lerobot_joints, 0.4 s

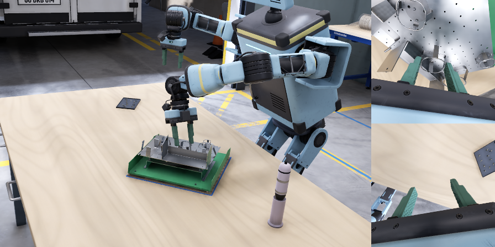R joints 126 73 -90 127 -80 97 18, 381 -332 1032, 1 0 -100, 60 -80 0, 69. L joints 119 13 -116 76 91 -86 -28, 553 144 877, 0 38 -93, -100 1 0, 48. Torso joints 434. Base. Camera 1234 1381 1546, -44 -81 -39, -89 46 6
{"right_j1.pos": 126.1, "right_j2.pos": 73.1, "right_j3.pos": -89.9, "right_j4.pos": 126.8, "right_j5.pos": -80.0, "right_j6.pos": 96.9, "right_j7.pos": 17.9, "right_grip.pos": 63, "left_j1.pos": 118.8, "left_j2.pos": 12.6, "left_j3.pos": -116.4, "left_j4.pos": 76.5, "left_j5.pos": 90.8, "left_j6.pos": -86.3, "left_j7.pos": -27.7, "left_grip.pos": 44, "t1.pos": 433.7, "forward.pos": 0.0, "left.pos": 0.0, "turn_left.pos": 0.0}

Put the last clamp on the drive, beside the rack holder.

{"right_j1.pos": 126.1, "right_j2.pos": 73.1, "right_j3.pos": -89.9, "right_j4.pos": 126.7, "right_j5.pos": -80.0, "right_j6.pos": 96.9, "right_j7.pos": 17.9, "right_grip.pos": 63, "left_j1.pos": 118.4, "left_j2.pos": 12.4, "left_j3.pos": -116.5, "left_j4.pos": 76.2, "left_j5.pos": 90.6, "left_j6.pos": -86.1, "left_j7.pos": -27.6, "left_grip.pos": 38, "t1.pos": 433.6, "forward.pos": 0.0, "left.pos": 0.0, "turn_left.pos": 0.0}
